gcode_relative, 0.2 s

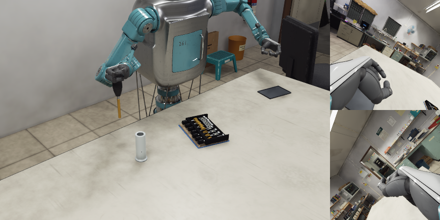R 393 -574 317, 97 -25 6, -25 -97 3, 0, tips 36 63 103, 20 34 72, 5 33 71. L 420 304 200, 32 -90 -30, -94 -34 2, 3, tips 17 -34 107, 18 -60 108, 7 -43 74. Base. Camera 1350 -1232 823, -65 58 -48, 67 75 0

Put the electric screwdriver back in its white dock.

T2 G91 G1 X0.0 Y0.0 Z0.0 A0.0 B0.0 C0.0 S3.1
